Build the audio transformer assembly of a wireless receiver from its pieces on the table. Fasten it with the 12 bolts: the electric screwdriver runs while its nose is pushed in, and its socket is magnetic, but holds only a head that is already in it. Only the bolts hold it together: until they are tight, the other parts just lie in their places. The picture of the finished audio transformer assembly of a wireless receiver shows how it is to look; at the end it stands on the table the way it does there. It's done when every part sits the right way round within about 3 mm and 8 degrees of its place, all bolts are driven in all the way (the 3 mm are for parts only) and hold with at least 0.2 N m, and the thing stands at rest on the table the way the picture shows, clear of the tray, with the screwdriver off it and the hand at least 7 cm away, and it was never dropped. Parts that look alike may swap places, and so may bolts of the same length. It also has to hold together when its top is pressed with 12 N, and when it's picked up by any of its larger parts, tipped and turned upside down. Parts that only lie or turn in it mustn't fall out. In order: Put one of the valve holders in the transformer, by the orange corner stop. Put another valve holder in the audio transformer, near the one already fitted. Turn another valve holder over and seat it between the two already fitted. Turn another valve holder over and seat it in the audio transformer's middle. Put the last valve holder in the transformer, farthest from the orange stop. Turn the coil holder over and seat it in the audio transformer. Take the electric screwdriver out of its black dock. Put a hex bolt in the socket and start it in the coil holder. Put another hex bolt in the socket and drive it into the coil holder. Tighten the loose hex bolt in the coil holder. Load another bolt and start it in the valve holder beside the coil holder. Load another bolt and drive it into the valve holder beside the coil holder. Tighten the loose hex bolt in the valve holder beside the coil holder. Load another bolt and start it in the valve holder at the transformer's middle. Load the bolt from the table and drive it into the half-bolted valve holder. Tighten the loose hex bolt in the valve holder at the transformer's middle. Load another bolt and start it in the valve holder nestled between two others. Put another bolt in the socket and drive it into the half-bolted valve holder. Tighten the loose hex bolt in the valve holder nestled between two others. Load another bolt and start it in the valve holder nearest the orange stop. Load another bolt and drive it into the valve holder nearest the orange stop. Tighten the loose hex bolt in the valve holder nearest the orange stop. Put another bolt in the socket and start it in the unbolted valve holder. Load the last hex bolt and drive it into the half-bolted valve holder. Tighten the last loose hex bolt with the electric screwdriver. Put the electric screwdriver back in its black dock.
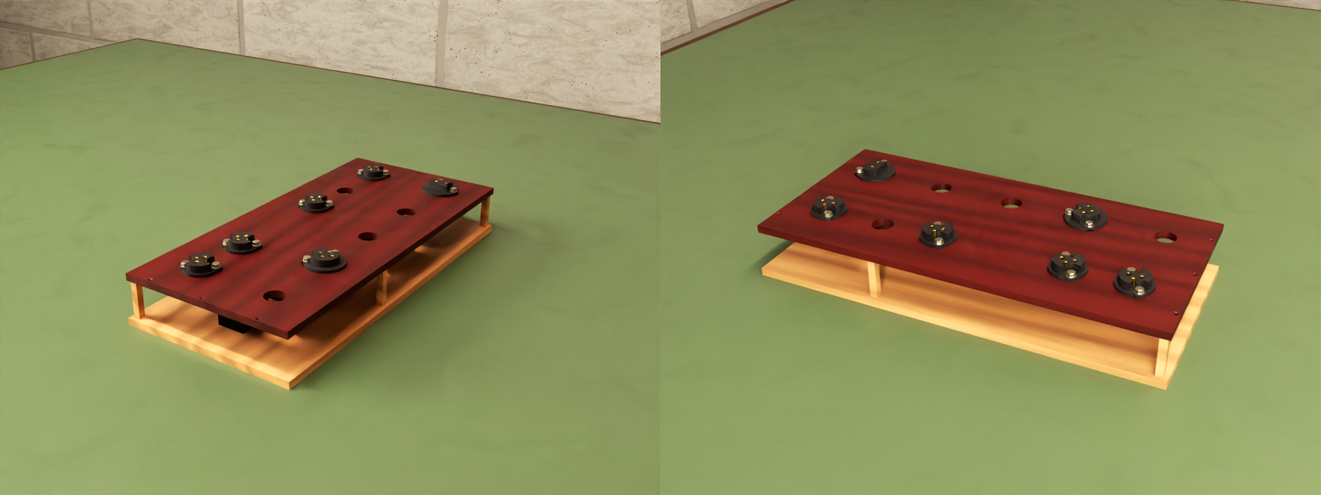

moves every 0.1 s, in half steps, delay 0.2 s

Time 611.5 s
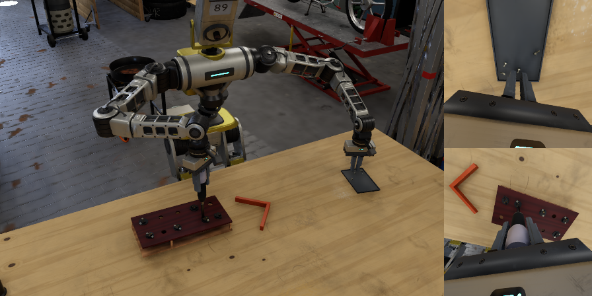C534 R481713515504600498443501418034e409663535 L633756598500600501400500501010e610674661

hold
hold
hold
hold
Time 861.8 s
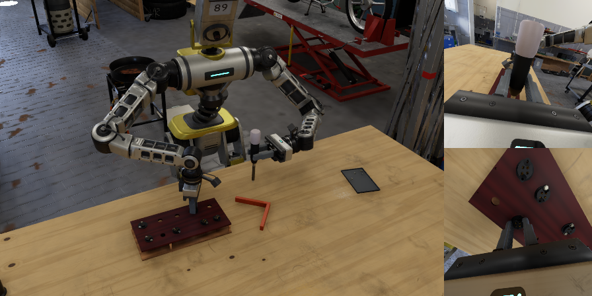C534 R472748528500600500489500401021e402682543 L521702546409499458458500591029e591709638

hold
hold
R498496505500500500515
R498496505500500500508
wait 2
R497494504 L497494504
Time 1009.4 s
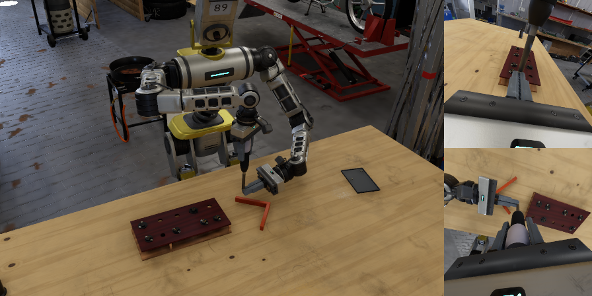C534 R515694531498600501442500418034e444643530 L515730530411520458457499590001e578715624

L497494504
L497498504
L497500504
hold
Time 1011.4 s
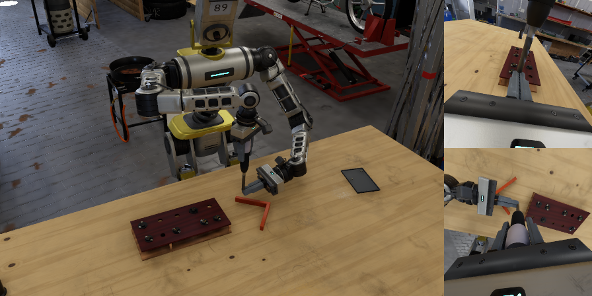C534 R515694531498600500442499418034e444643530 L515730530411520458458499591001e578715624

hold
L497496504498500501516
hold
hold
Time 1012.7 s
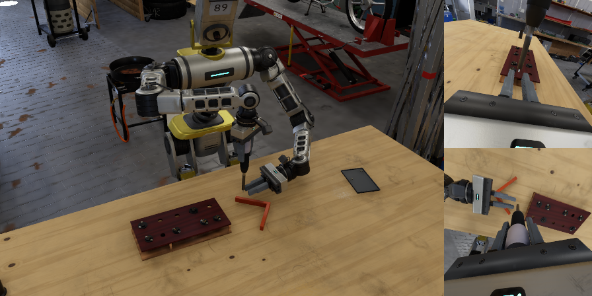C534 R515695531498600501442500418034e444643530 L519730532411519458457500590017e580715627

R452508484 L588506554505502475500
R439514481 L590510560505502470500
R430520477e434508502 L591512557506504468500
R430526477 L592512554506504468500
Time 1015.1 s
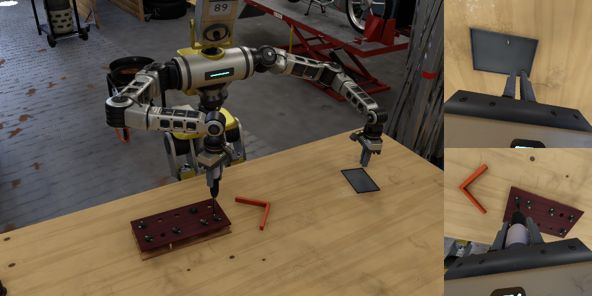C534 R491712520498600501442500418034e420652531 L641749596496600498487501599010e609677659

L497514508
L496504504
hold
hold
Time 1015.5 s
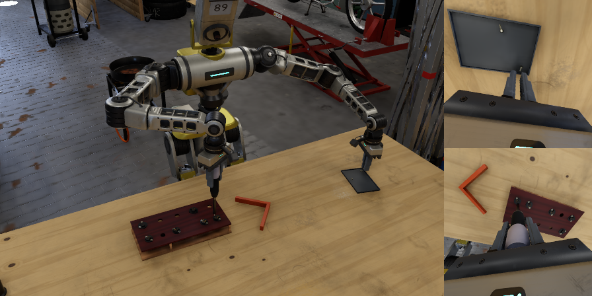C534 R491712520498600501442500418034e420652531 L644756599500600500488500599010e609679659

hold
hold
L497492504
hold
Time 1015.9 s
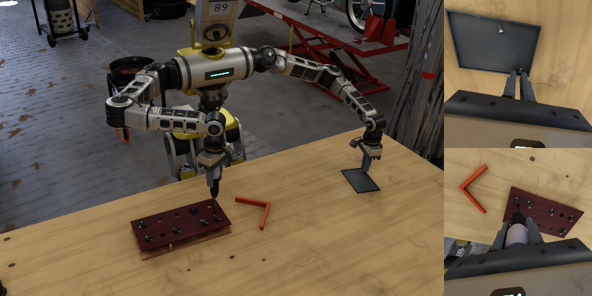C534 R491712520498600501442500418034e420652531 L644756599500600500488500599010e609680659

hold
hold
hold
hold
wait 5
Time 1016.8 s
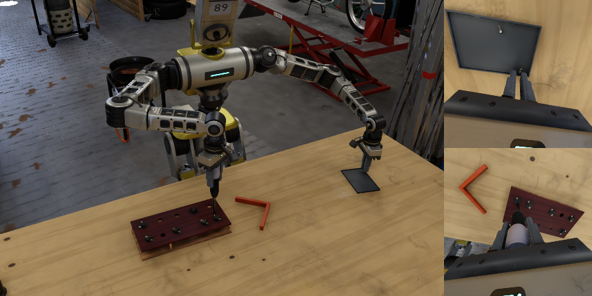C534 R491712520498600501442500418034e420652531 L644756599500600500488500599010e609680659

hold
hold
hold
hold
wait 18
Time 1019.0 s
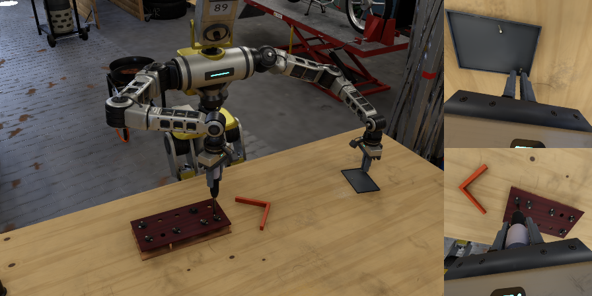C534 R491712520498600501442500418034e420652531 L644756599500600500488500599010e609680659

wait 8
L496490504
L493490504
L489492505
L487492506
L487492506
R498490505 L487494506
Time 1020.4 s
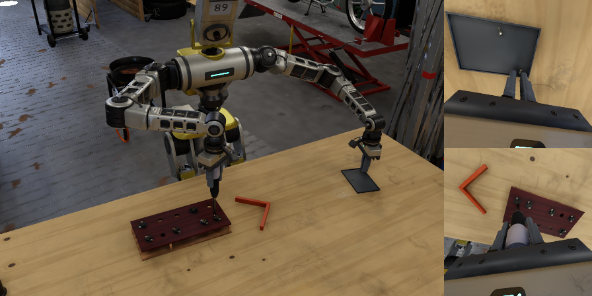C534 R491712520498600501442500418034e420652531 L643756599500600500488500599010e609679659

R497492504 L490498507
R496492504 L496500504
R496494504 L497500504
R498496505 L497500504
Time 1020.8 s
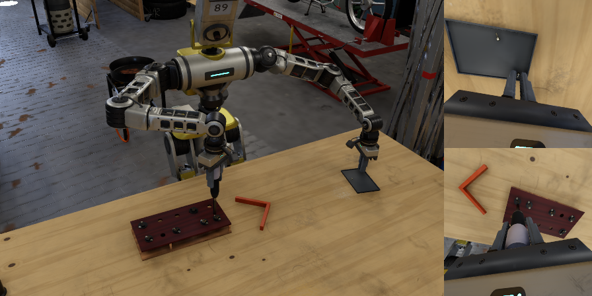C534 R491712519498600501442500418034e420653531 L641757599500600500488500599010e609679660

R498498505
R497500504
R497500504
R496494506 L497496504
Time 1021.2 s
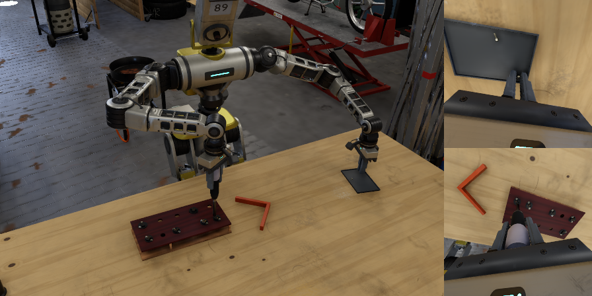C534 R491714519498600501442500418034e420653531 L641759599500600500488500599010e609680660

R496494506
hold
hold
hold
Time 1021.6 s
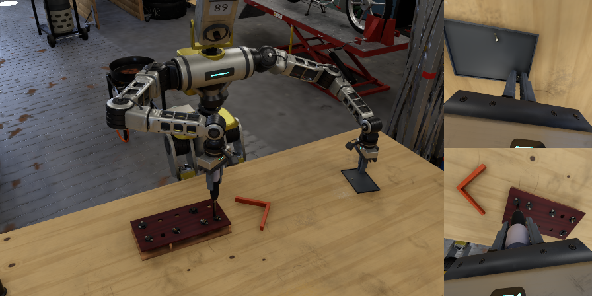C534 R491714519498600501442500418034e420653531 L641759599500600500488500599010e609680660

hold
hold
hold
hold
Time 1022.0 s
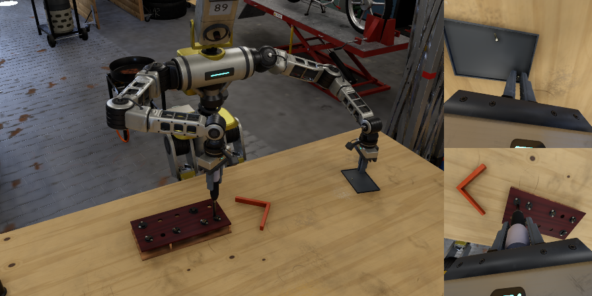C534 R491714519498600501442500418034e420653531 L641759599500600500488500599010e609680660

hold
hold
hold
hold
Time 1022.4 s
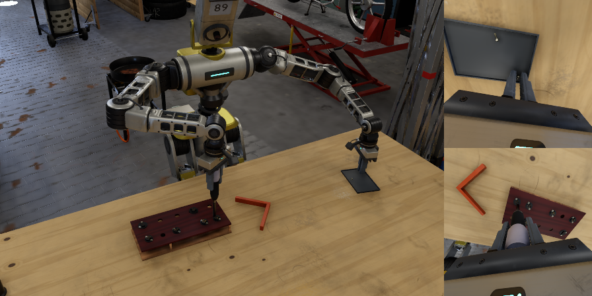C534 R491714519498600501442500418034e420653531 L641759599500600500488500599010e609680660

hold
hold
hold
hold
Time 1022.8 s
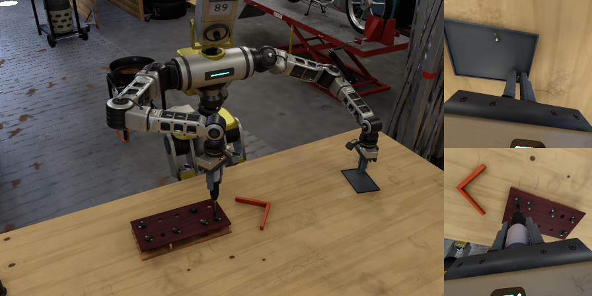C534 R491714519498600501442500418034e420653531 L641759599500600500488500599010e609680660

hold
hold
hold
hold
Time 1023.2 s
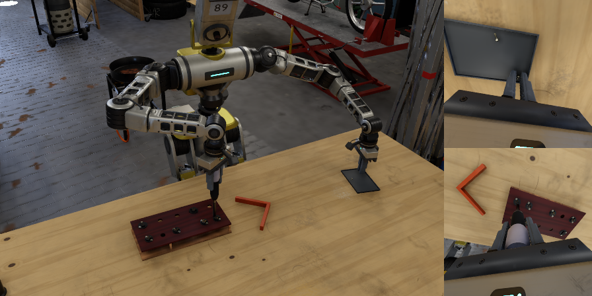C534 R491714519498600501442500418034e420653531 L641759599500600500488500599010e609680660

hold
hold
hold
hold
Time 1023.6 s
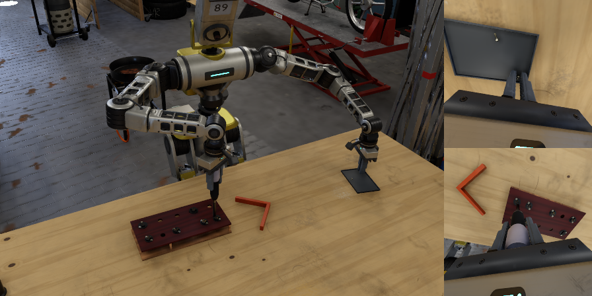C534 R491714519498600501442500418034e420653531 L641759599500600500488500599010e609680660

hold
hold
hold
hold
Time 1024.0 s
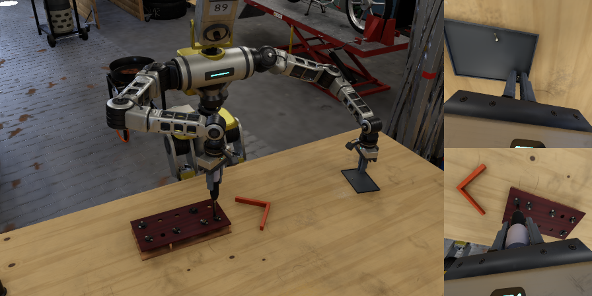C534 R491714519498600501442500418034e420653531 L641759599500600500488500599010e609680660

hold
hold
hold
hold
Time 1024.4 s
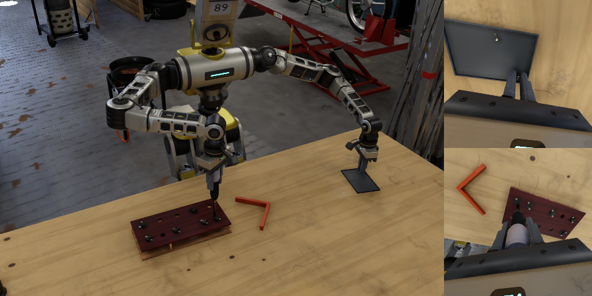C534 R491714519498600501442500418034e420653531 L641759599500600500488500599010e609680660

hold
hold
hold
hold
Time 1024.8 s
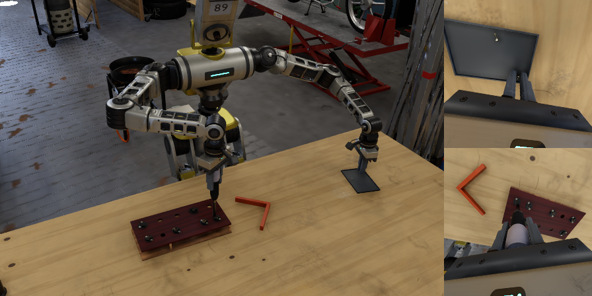C534 R491714519498600501442500418034e420653531 L641759599500600500488500599010e609680660

hold
hold
hold
hold
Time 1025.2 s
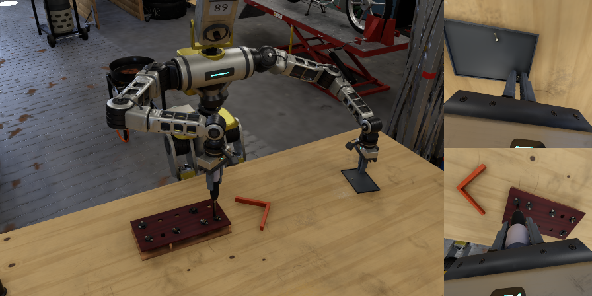C534 R491714519498600501442500418034e420653531 L641759599500600500488500599010e609680660

hold
hold
hold
hold
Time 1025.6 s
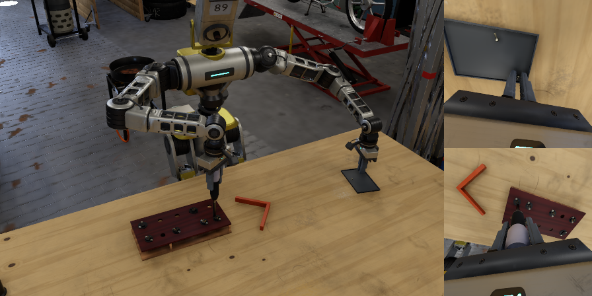C534 R491714519498600501442500418034e420653531 L641759599500600500488500599010e609680660

hold
hold
hold
hold
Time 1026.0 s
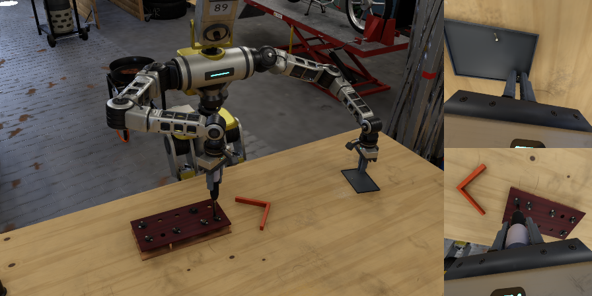C534 R491714519498600501442500418034e420653531 L641759599500600500488500599010e609680660

hold
hold
hold
hold
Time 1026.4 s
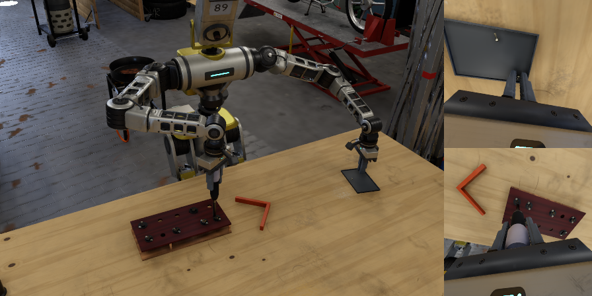C534 R491714519498600501442500418034e420653531 L641759599500600500488500599010e609680660

hold
hold
hold
hold
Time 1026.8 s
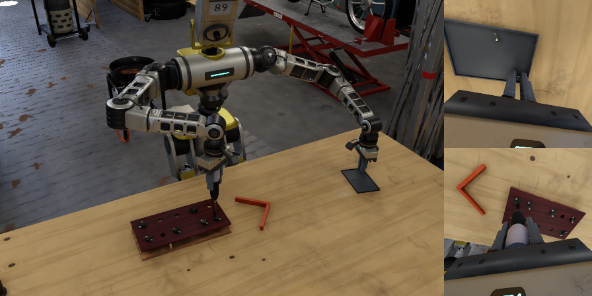C534 R491714519498600501442500418034e420653531 L641759599500600500488500599010e609680660

hold
hold
L498496505500500500496
hold
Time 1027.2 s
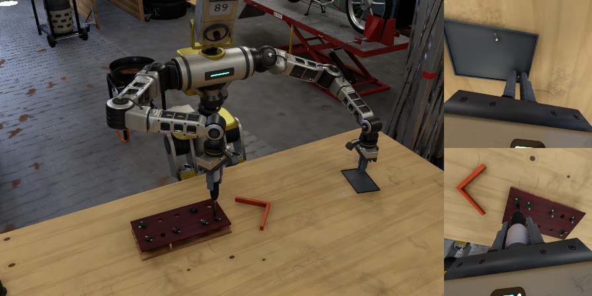C534 R491714519498600501442500418034e420653531 L641759599500600500488500599010e609680660

hold
R498498505 L492494502
R498504505 L486492498
R496510506 L480494496
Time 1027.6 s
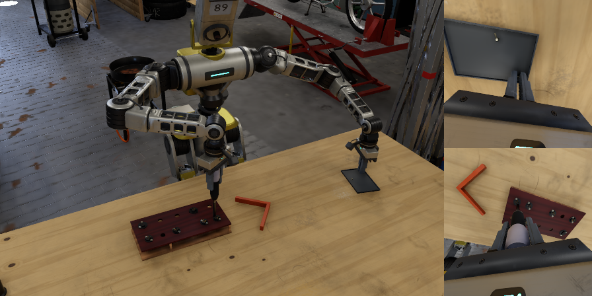C534 R491714519498600501442500418034e420653531 L641759599500600500488500599006e609680660

R496512504 L482496496
L486496498
R496510506 L488498499498500501504
hold
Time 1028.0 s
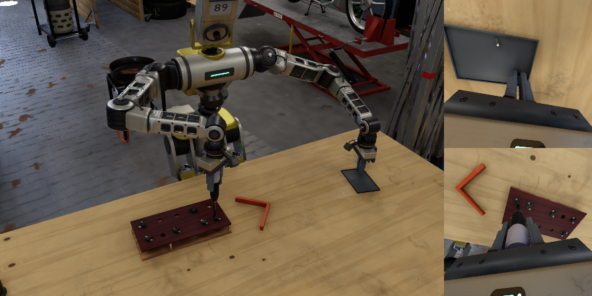C534 R491715519498600502442500418034e421654531 L639759598500600501488499599006e609680660

R495508507
R495508507
hold
L494496501
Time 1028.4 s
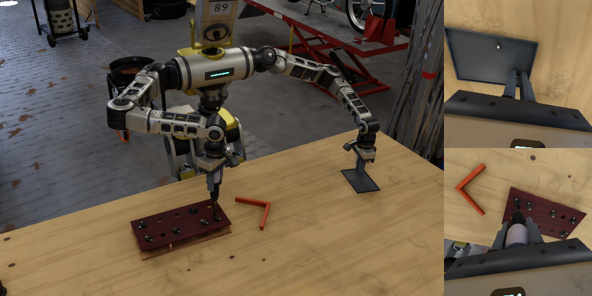C534 R491716519498600501442500418034e421654531 L638759598500600501487499599010e609680660

L495494503
R496508506 L497488504
L500480504
R495508507 L509476504
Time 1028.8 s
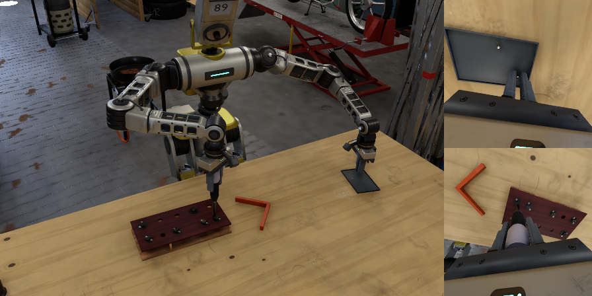C534 R491716519498600501442500418034e421654531 L638759598500600501487499599010e609680660

R495508507 L515478504
L511484504
R496508506
L500490504
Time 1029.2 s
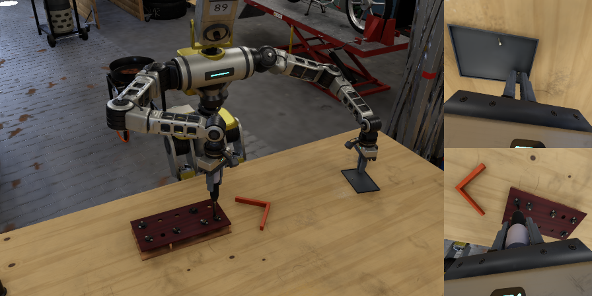C534 R491716519498600501442500418034e420654531 L640757598500600500487500599010e609680660

hold
hold
R496508504
hold
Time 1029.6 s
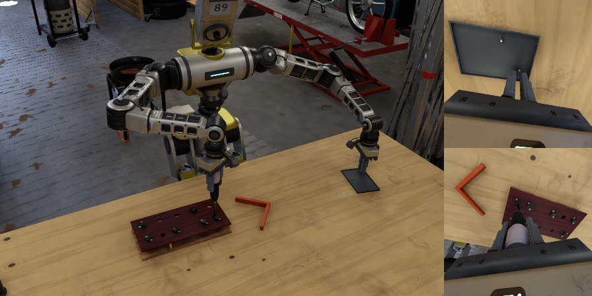C534 R491716519498600501442500418034e421654531 L640756598500600500487499599010e609680659

R496508504
hold
hold
R495508507
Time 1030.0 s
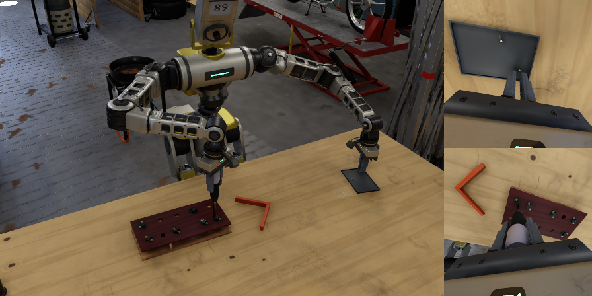C534 R491716519498600502442500418034e421654531 L640756598500600500487499599010e609680659

hold
hold
R496508506
hold
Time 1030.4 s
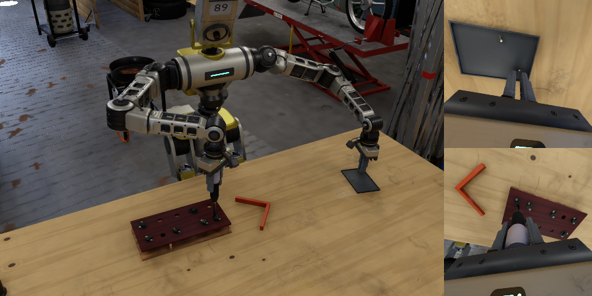C534 R491716519498600501442500418034e420654531 L640756598500600500487500599010e609680659

hold
hold
hold
hold
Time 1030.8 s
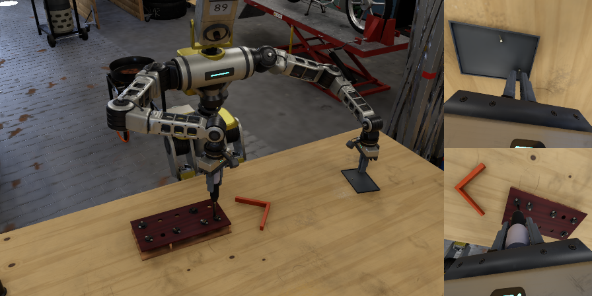C534 R491716519498600501443500418034e421655531 L640756598500600500487499599010e609680659

hold
hold
hold
hold
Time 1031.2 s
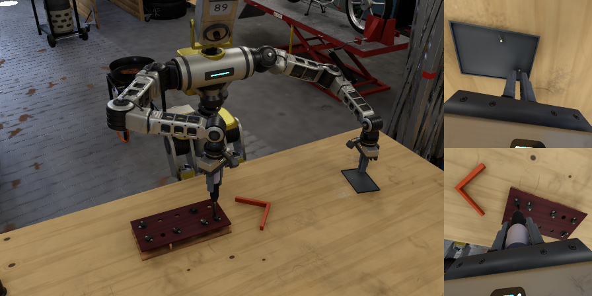C534 R491716519498600501442500418034e421655531 L640756598500600500487500599010e609680659

hold
hold
hold
R496500506
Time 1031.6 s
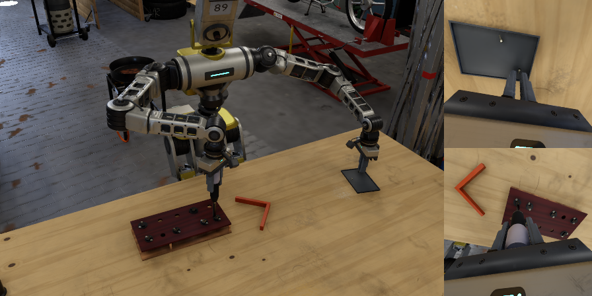C534 R491716519498600501442500418034e421655531 L640756598500600500487500599010e609680659

R496494506499496498500
R496488506499492498500
R496484506499490498500
R496482506
